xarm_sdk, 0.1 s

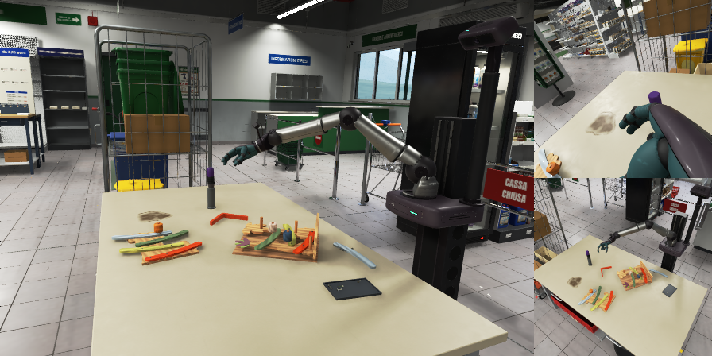R 710 -488 268, 75 28 -60, 33 -94 -3, 70, tips 15 4 124, 24 89 125, 6 89 126, -10 40 66, -21 39 60. Base. Camera 1194 1111 573, -38 -90 -22, -92 38 3
arm.set_servo_cartesian([709.7, -488.4, 268.0, -176.9, -52.9, 16.8])
arm.set_gripper_position(621)
arm.move_thumb(15.0, 4.2, 124.1)
arm.move_index(23.7, 89.3, 125.2)
arm.move_middle(6.0, 89.2, 125.6)
arm.move_ring(-10.1, 40.0, 66.4)
arm.move_little(-21.0, 38.7, 59.8)
base.move(0.0, 0.0, 0.0)

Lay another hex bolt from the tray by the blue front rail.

arm.set_servo_cartesian([710.3, -488.6, 267.3, -176.8, -52.8, 16.8])
arm.set_gripper_position(623)
arm.move_thumb(15.5, 3.7, 124.6)
arm.move_index(24.3, 89.5, 125.8)
arm.move_middle(6.1, 89.9, 124.9)
arm.move_ring(-10.1, 40.1, 66.9)
arm.move_little(-20.7, 38.6, 59.9)
base.move(0.8, 59.3, -0.2)
